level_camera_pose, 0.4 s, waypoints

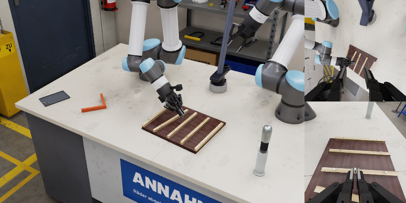R 117 949 1403, 57 70 -43, -58 -3 -81, 6. L 367 640 1484, -48 87 15, 83 50 -26, 42. Camera 1026, -1 54 84, 100 2 0
R529737601557570457442497419006 L592660621452587515583550474042

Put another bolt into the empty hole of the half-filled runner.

R548740596563559450439499421004
